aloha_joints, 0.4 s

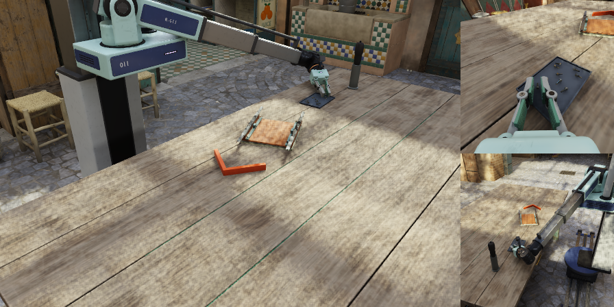R joints -69 70 229 229 -64 -100 -64, 527 663 25, 71 -61 -34, -65 -76 0, 12. Torso joints 680. Base. Camera 1292 -750 610, -60 63 -50, 73 68 0
[-1.197, 1.230, 0.229, 0.229, -1.126, -1.752, -1.123, 0.13, 0.680, 0.000, 0.000, 0.000]

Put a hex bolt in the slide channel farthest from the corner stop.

[-1.197, 1.225, 0.230, 0.230, -1.124, -1.750, -1.118, 0.13, 0.680, 0.000, 0.000, 0.000]
